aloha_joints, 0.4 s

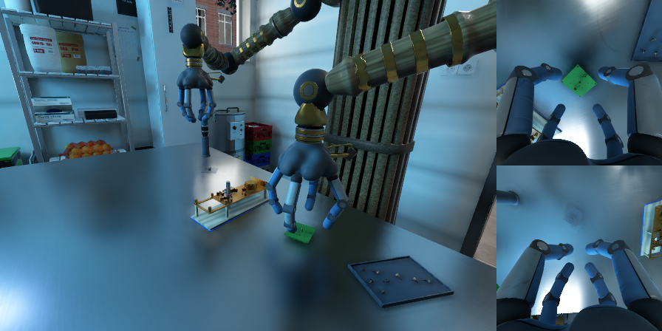R joints 72 62 -95 118 63 -99 7, 561 -335 239, 0 0 -100, 78 62 0, 40, tips 0 -29 179, 30 0 179, 0 30 179, -30 1 179. L joints 52 69 -120 107 59 -69 -2, 551 208 63, 0 0 -100, -36 93 0, 100, tips 0 62 179, 57 0 179, 0 -58 179, -57 0 179. Torso joints 472. Base. Camera 945 519 345, -57 -76 -32, -80 60 1
[0.911, 1.205, -2.100, 1.865, 1.032, -1.211, -0.043, 0.51, 0.000, 0.062, 0.179, 0.057, 0.000, 0.179, 0.000, -0.058, 0.179, -0.057, 0.000, 0.179, 1.255, 1.082, -1.652, 2.065, 1.100, -1.730, 0.118, 0.21, 0.000, -0.029, 0.179, 0.030, 0.000, 0.179, 0.000, 0.030, 0.179, -0.030, 0.001, 0.179, 0.472, 0.000, 0.000, 0.000]

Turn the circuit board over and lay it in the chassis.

[0.909, 1.188, -2.113, 1.847, 1.016, -1.199, -0.046, 0.20, 0.000, 0.035, 0.172, 0.020, 0.000, 0.166, 0.000, -0.020, 0.167, -0.020, 0.000, 0.166, 1.255, 1.082, -1.652, 2.065, 1.100, -1.730, 0.118, 0.21, 0.000, -0.030, 0.179, 0.031, 0.000, 0.179, 0.000, 0.030, 0.179, -0.030, 0.001, 0.179, 0.472, 0.000, 0.000, 0.000]
